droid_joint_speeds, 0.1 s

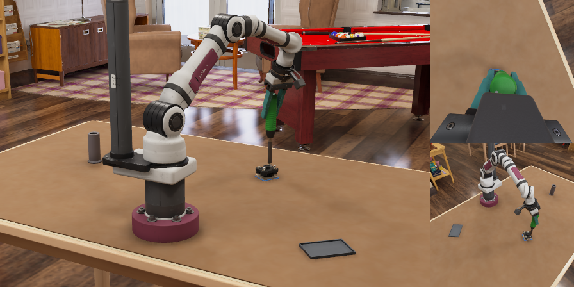R joints 15 42 67 -1 79 -106, 523 -59 199, 17 30 -94, 87 -50 0, 32. Camera -1351 -843 701, 85 44 -28, 46 -89 1

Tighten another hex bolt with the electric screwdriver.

[0.00, 0.02, 0.02, 0.02, -0.04, 0.00, 1.00]
